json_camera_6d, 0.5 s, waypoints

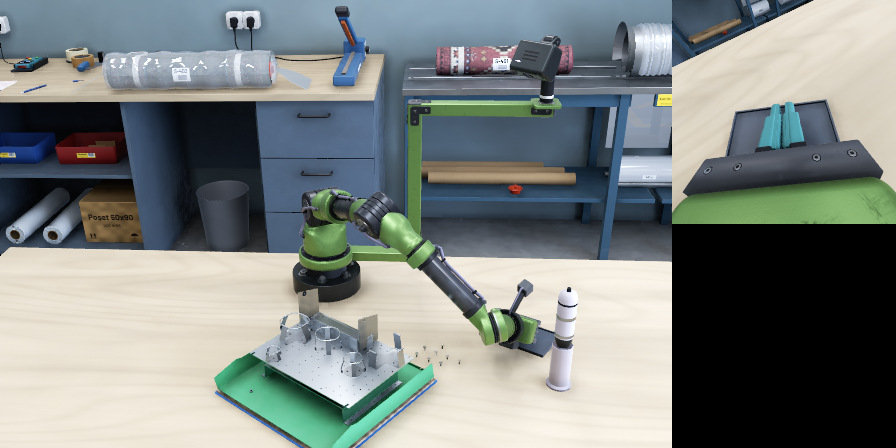R 420 219 1570, 54 9 84, 81 22 -55, 6. Camera 907, -4 -90 -42
{"arm": {"position": [0.420, 0.219, 1.570], "rotation": [0.233, -0.971, -0.052, 0.807, 0.223, -0.547], "gripper": 0.006}}

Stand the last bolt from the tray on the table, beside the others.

{"arm": {"position": [0.381, 0.195, 1.544], "rotation": [0.381, -0.900, 0.209, 0.810, 0.216, -0.545], "gripper": 0.000}}
